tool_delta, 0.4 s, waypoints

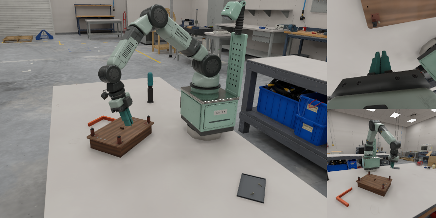R -147 472 1012, 30 95 0, 41 -13 90, 6. Camera 659, 0 37 93, 100 -1 0

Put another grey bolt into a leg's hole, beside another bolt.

R594501529518494513494
